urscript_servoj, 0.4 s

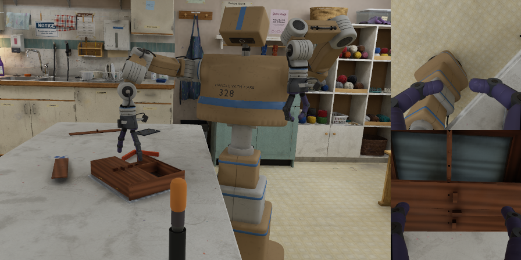R joints 105 28 -119 61 -74 22 65, 500 -343 121, 1 4 -100, 53 85 4, 126, tips 0 -75 146, 0 74 147. L joints 133 22 -117 90 -84 36 -62, 415 245 281, -1 5 -100, 84 -53 -4, 32, tips 0 25 131, 0 -24 131. Torso joints 458. Base. Camera 1621 247 506, -93 -28 -23, -29 96 3
servoj([1.8327, 0.4906, -2.0716, 1.0586, -1.2900, 0.3889, 1.1305]) # right
rq_move(0) # right
set_thumb([0.000, -0.075, 0.146]) # right
set_index([0.000, 0.074, 0.147]) # right
servoj([2.3135, 0.3762, -2.0490, 1.5734, -1.4575, 0.6337, -1.0763]) # left
rq_move(190) # left
set_thumb([0.000, 0.025, 0.131]) # left
set_index([0.000, -0.024, 0.131]) # left
set_torso([0.458])
set_base([0.000, 0.000, 0.0000])

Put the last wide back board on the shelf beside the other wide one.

servoj([1.8581, 0.5653, -2.0272, 1.2544, -1.2973, 0.3208, 1.2422]) # right
set_thumb([0.000, -0.074, 0.146]) # right
set_index([0.000, 0.073, 0.147]) # right
servoj([2.3141, 0.3785, -2.0473, 1.5779, -1.4565, 0.6313, -1.0738]) # left
rq_move(189) # left
set_base([0.000, 0.000, 0.0001])
